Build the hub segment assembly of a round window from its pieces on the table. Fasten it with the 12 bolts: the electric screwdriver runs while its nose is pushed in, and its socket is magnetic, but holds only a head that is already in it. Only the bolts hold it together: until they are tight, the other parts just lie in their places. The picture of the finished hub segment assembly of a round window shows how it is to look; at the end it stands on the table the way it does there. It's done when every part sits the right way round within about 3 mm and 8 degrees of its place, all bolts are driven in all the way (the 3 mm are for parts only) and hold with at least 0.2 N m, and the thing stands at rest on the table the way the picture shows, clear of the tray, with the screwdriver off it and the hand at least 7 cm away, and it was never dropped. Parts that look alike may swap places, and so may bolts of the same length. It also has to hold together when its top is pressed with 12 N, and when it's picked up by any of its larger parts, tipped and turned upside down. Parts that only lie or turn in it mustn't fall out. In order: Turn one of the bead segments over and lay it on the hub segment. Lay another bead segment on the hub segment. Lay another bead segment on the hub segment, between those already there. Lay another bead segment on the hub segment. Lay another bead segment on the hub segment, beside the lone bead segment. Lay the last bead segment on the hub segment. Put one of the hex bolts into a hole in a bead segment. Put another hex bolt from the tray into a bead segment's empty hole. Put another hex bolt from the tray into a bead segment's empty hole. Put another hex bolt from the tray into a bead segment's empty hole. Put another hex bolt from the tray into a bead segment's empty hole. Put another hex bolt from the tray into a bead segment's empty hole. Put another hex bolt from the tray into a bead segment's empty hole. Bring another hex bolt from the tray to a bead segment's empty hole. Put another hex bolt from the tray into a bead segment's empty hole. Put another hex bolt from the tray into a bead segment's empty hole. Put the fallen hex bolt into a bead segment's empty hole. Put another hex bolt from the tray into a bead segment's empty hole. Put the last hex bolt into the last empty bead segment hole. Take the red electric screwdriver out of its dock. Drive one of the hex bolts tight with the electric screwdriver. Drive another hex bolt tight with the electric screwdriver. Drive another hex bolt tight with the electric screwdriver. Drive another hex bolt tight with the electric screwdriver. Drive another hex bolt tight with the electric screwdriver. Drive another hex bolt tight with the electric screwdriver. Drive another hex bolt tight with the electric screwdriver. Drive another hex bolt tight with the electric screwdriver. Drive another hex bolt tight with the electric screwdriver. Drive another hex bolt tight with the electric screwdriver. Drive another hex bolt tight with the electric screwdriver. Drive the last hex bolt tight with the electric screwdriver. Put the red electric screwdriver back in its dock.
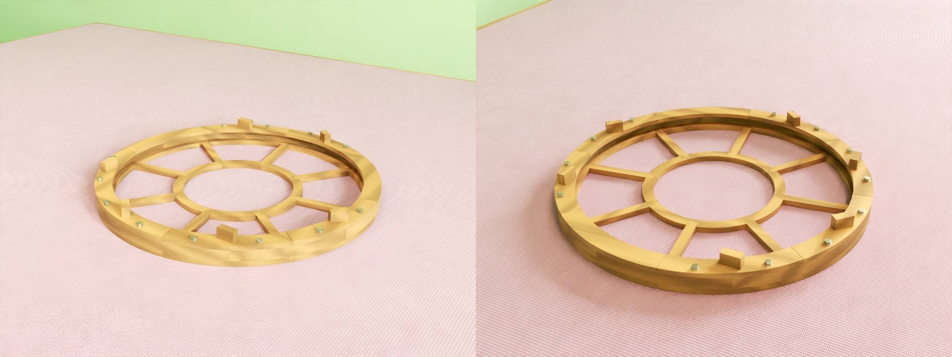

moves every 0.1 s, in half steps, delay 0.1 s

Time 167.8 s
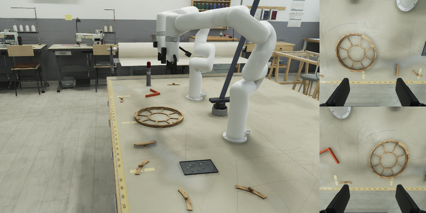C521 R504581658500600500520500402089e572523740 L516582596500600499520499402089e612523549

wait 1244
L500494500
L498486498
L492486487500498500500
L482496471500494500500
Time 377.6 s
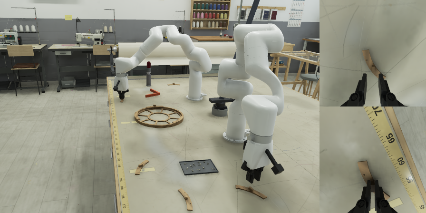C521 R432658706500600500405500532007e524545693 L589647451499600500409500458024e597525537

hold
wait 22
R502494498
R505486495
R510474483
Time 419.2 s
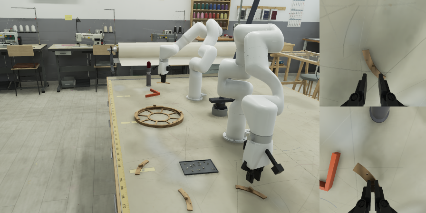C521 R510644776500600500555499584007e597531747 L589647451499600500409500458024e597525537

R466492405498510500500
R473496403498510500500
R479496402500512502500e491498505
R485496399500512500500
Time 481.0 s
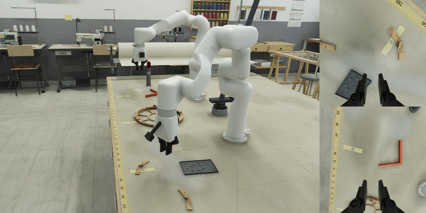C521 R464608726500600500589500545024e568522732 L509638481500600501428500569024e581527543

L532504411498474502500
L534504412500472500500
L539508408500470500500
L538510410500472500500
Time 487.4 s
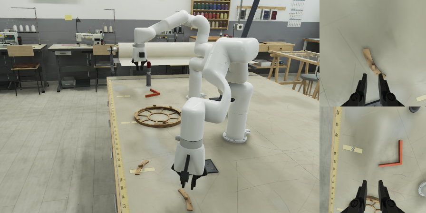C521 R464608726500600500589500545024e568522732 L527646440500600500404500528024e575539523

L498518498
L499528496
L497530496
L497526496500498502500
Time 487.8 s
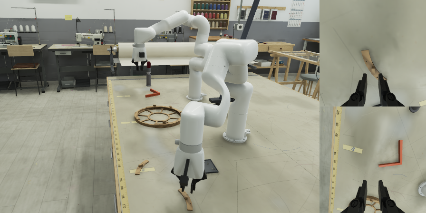C521 R464608726500600500589500545024e568522732 L527651439500600500404500528024e574540521

L500528500
L502522500
L502518500
L500514498
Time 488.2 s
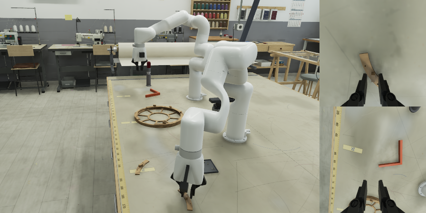C521 R464608726500600500589500545024e568522732 L527656439499600501404499527024e572542519

L500508498
L500504500
hold
L500502500500500500476
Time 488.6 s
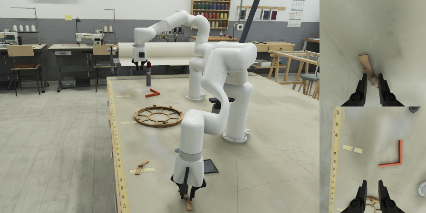C521 R464608726500600500589500545024e568522732 L527657439499600500404499527024e572543519

hold
L500500500
hold
hold
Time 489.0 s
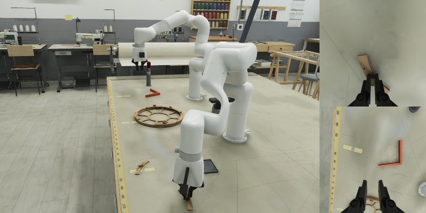C521 R464608726500600500589500545024e568522732 L527657438499600500404499527007e572543519

hold
hold
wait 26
L498494502
L495486505
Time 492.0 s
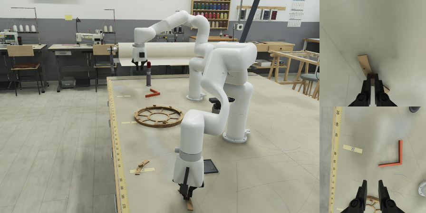C521 R464608726500600500589500545024e568522732 L527657439499600500404499527007e572543519

L486476516500504500500
L478472531500510500500
L463470548500522500500
L456474561500530498500
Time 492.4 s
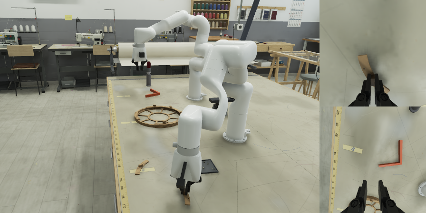C521 R464608726500600500589500545024e568522732 L524653442499600500405499531007e573541522

L449476568500536498500
L450480570500536500500
L451482576500538500500
L451484580500538500500
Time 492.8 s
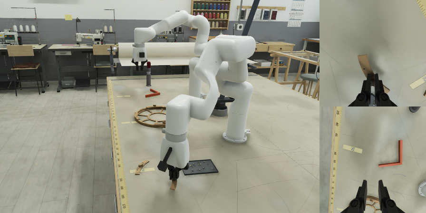C521 R464608726500600500589500545024e568522732 L514648456499600500415499553007e573536528

L450486584500538500500
L453488582500536500500
L454490587502536498500
L461492583502536498500
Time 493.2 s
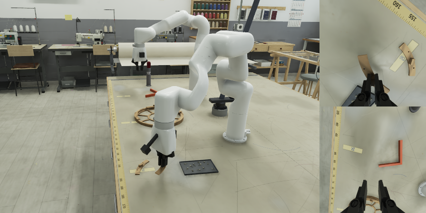C521 R464608726500600500589500545024e568522732 L504645473499600500433499574007e574533535

L462492586500536500500
L462492586500536500500
L464492588500536500500
L468494587500536500500
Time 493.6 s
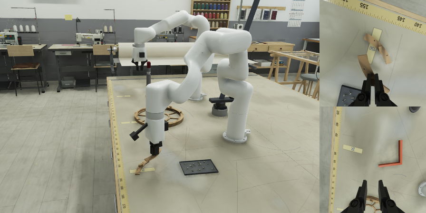C521 R464608726500600500589500545024e568522732 L495643492500600500455500589007e574530540

L472496589500536500500
L472494589500536500500
L478498588502536500500
L480500592502538500500
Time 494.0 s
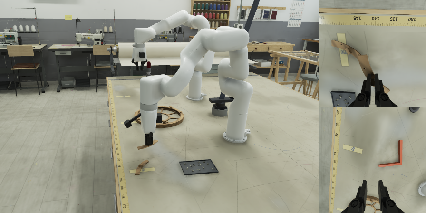C521 R464608726500600500589500545024e568522732 L489642510500600500480500598007e575529545

L478498590500536500500
L479500594500536500500
L479500596500538500500
L482498592500538500500
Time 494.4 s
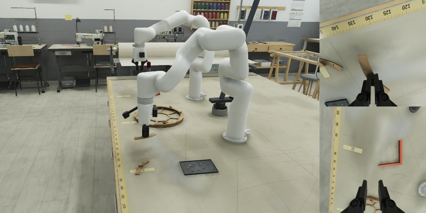C521 R464608726500600500589500545024e568522732 L484642530500600501508499600007e574528549

L488500589500536500500
L492502586500536500500
L492502592500540500500
L492504592500540500500
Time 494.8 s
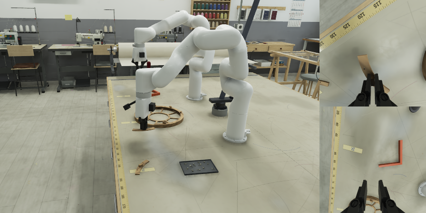C521 R464608726500600500589500545024e568522732 L481642550500600501535499594007e573528553

L494504592500538500500
L495504594500538500500
L498504591500540502500
L501508585502542500500
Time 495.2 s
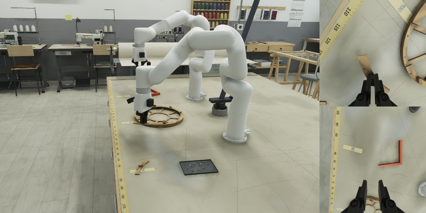C521 R464608726500600500589500545024e568522732 L480643570501600500561499579007e571529556

L505516583502542500500
L504518577500540500500e477512503
L503520565500536500500
L504518545500528500500
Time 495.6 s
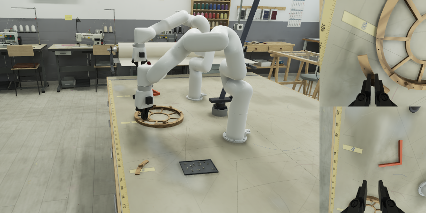C521 R464608726500600500589500545024e568522732 L481645588501600501582499557007e567531557

L504518529502516500500
L502516514
L501512504500500500500
L502506500
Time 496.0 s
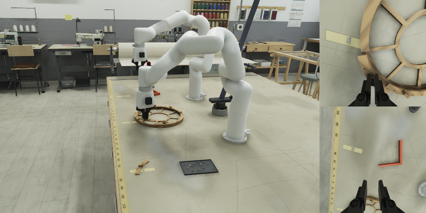C521 R464608726500600500589500545024e568522732 L481649595501600501589499545007e564533558

hold
L500502498
hold
hold
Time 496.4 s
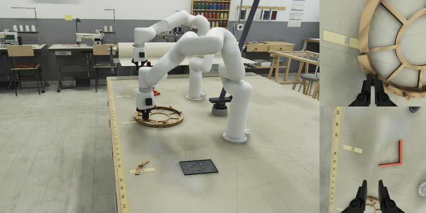C521 R464608726500600500589500545024e568522732 L481650595501600501589499545007e563533558

hold
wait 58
L500504502498502502500
L498510502
L500512502
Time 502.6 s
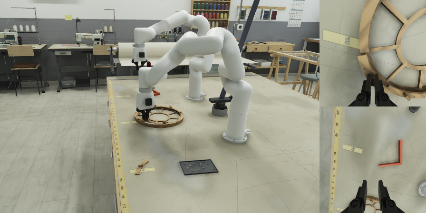C521 R464608726500600500589500545024e568522732 L481650595500600500589500545007e563533558

L498510498
L500506502
L502506500
L502502500
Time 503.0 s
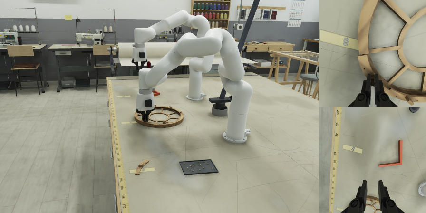C521 R464608726500600500589500545024e568522732 L481652595500600500589500545007e562534558

L504500503
hold
L501500504
L500502502
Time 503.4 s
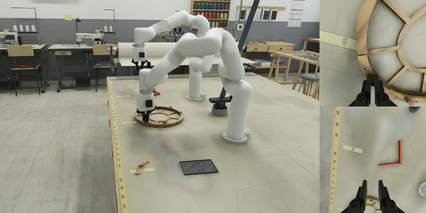C521 R464608726500600500589500545024e568522732 L482653595500600500589500545007e562534558

L500504500
L500504500
L500506500
L500508500
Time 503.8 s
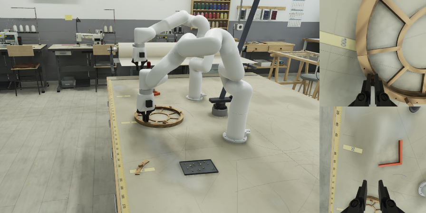C521 R464608726500600500589500545024e568522732 L482653596500600500589500545007e562534558

L500510500
L500500500
hold
hold
L500500500
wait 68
L500500500500500500517
hold
hold
hold
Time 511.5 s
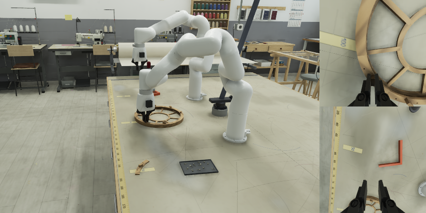C521 R464608726500600500589500545024e568522732 L482653596500600500589500545011e562534559

hold
hold
L500496500
L500488498
L497476490500498500500
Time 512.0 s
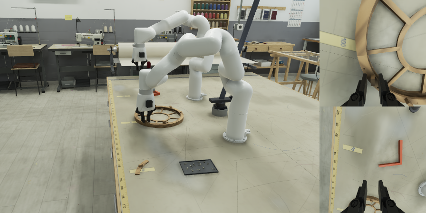C521 R464608726500600500589500545024e568522732 L482653596500600500589500545024e562534559

L495470477500492500500
L489468460500482500500
L486468442500470500500
L486472425500464500500
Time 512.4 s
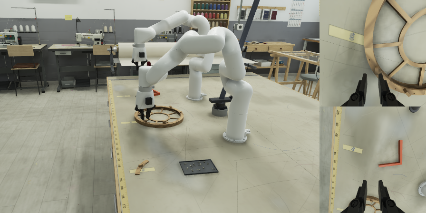C521 R464608726500600500589500545024e568522732 L481647591500600500586501550024e565532558

L487472419500460500500
L489476418500460498500
L487482416500460500500
L489488414500460500500
